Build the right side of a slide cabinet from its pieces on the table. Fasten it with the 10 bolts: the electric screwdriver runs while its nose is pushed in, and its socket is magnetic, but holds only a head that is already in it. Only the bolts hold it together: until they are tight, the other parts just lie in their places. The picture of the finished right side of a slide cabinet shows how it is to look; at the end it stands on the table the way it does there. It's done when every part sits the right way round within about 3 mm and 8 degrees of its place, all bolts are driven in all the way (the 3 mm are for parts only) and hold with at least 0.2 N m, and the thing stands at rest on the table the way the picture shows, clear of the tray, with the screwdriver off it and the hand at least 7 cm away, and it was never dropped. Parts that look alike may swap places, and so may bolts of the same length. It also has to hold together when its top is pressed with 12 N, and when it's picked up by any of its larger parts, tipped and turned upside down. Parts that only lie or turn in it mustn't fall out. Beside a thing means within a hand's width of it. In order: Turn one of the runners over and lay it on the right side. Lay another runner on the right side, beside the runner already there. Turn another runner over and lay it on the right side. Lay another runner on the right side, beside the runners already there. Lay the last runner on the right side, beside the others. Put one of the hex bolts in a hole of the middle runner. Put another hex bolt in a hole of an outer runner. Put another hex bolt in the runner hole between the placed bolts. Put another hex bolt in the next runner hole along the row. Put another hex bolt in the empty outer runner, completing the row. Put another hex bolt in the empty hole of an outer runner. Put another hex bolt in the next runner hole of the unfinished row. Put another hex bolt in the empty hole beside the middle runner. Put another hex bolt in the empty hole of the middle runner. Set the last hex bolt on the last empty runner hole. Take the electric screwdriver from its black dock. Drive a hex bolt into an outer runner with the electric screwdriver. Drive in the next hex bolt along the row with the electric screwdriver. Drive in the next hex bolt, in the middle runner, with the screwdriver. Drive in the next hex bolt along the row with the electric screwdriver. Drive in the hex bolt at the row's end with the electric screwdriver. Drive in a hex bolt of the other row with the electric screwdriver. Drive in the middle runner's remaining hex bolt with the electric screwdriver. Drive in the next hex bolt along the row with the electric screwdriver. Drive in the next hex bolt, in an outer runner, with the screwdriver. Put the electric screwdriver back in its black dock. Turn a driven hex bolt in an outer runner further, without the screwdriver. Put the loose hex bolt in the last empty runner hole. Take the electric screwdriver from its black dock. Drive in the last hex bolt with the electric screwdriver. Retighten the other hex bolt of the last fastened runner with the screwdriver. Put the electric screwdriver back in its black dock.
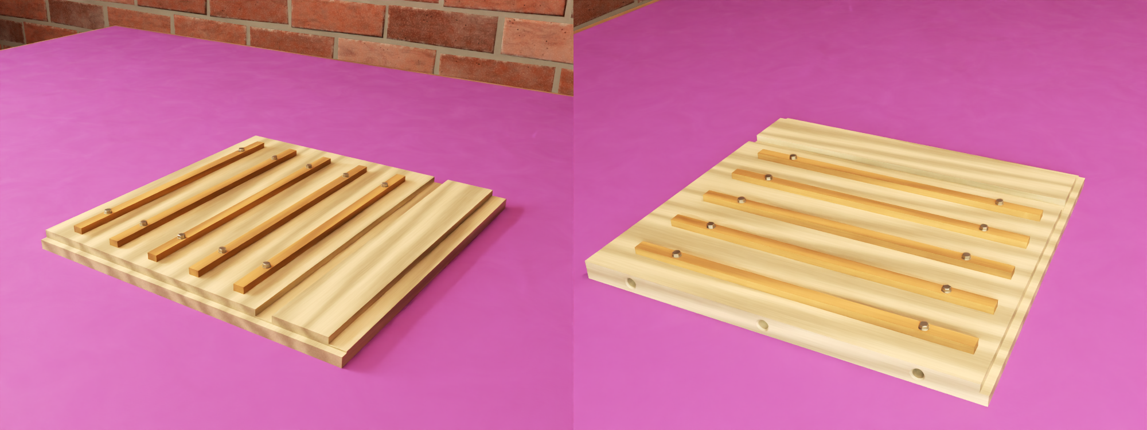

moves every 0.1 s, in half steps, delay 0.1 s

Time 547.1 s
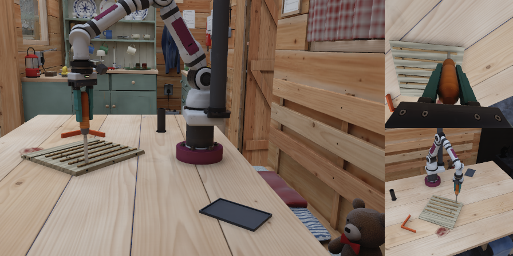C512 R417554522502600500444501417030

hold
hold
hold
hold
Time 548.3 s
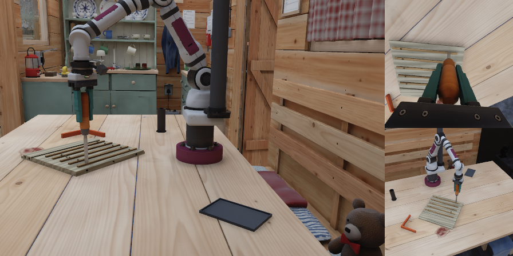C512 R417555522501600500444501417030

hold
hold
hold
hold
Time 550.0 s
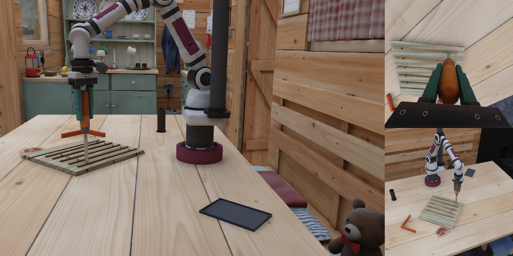C512 R417553522502600500444501417030

R499486503
R497482508
R496478520
R493474538
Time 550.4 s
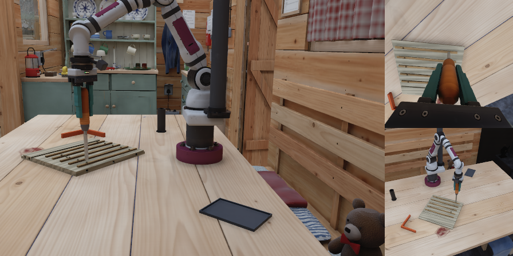C512 R417551523501600500444501417030

R492470559
R489468582
R490470595
R494472597
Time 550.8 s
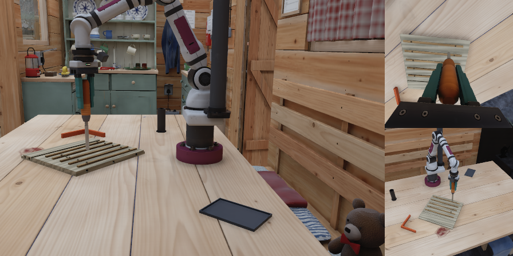C512 R415545534501600499444500417030

R496472597
R500470597
R503470598
R505470597
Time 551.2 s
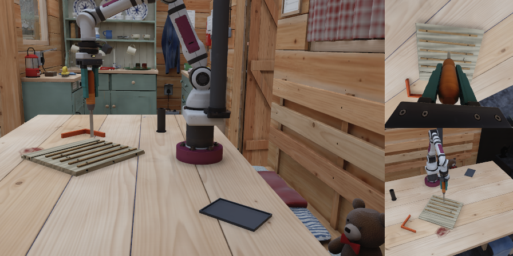C512 R414539554501600499444500417030

R509472597
R514476599
R518478602
R521476600
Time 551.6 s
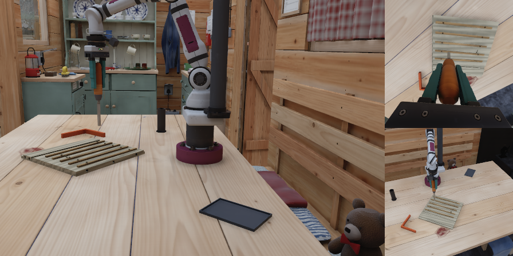C512 R416534575501600499444499417030

R525478598
R528482595
R532484593
R533484592
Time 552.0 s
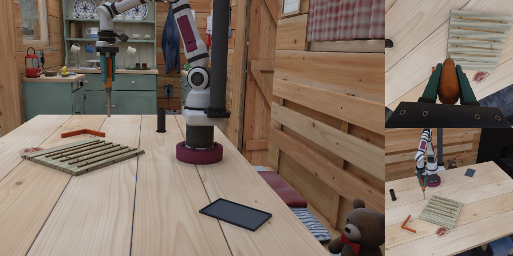C512 R421529595501600498444499417030

R536484593
R542488593
R546490591
R548490590
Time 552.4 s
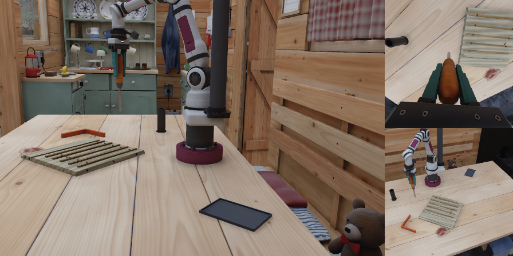C512 R428527614501600499444499417030

R552488590
R558490588
R561492585
R564492583
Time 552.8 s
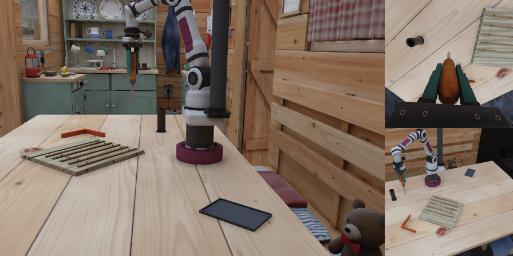C512 R439525632501600499444499417030

R570494580
R572496575
R569496570
R566500562
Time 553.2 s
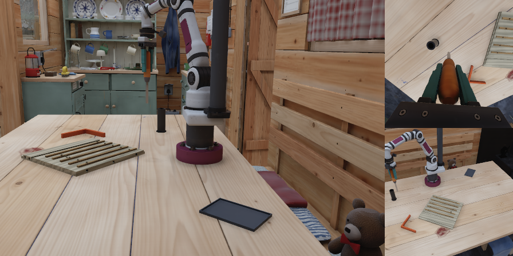C512 R453523648501600499444499417030

R558510550
R543522536
R528534522
R513544509
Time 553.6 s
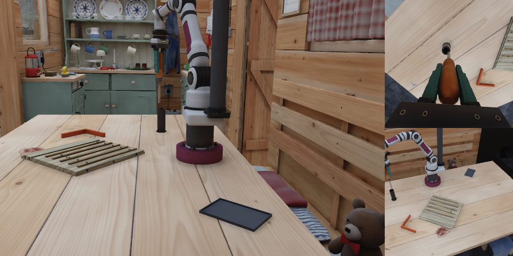C512 R464525659501600499444500417030

R503550503
R497554499
R498556501
R500558500
